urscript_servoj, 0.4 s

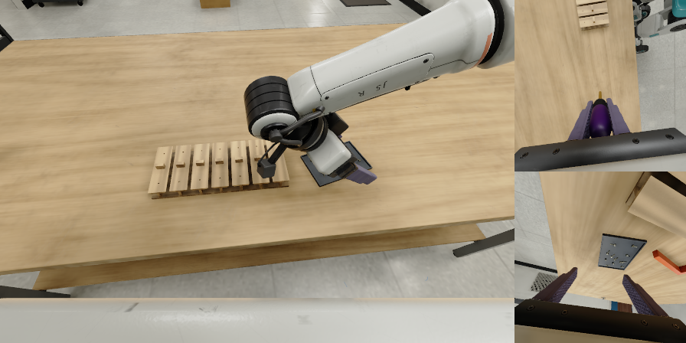R joints 108 12 -115 110 -94 111 -19, 423 -197 77, 25 -70 -67, 94 35 -1, 108. L joints 144 67 -119 73 103 -116 -80, 411 520 268, 0 0 -100, -99 -11 0, 31. Torso joints 221. Base. Camera 143 0 419, 58 0 -82, 0 -100 0
servoj([1.8899, 0.2172, -2.0031, 1.9264, -1.6404, 1.9365, -0.3243]) # right
rq_move(40) # right
servoj([2.5081, 1.1615, -2.0785, 1.2663, 1.7972, -2.0207, -1.3948]) # left
rq_move(193) # left
set_torso([0.221])
set_base([0.000, 0.000, 0.0000])

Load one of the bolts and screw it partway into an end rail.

servoj([1.8978, 0.2792, -2.0158, 1.9911, -1.6245, 1.9467, -0.2647]) # right
servoj([2.3883, 1.0792, -1.9755, 1.2122, 1.8030, -2.0037, -1.4152]) # left
rq_move(255) # left
set_base([0.043, 0.003, 0.0869])
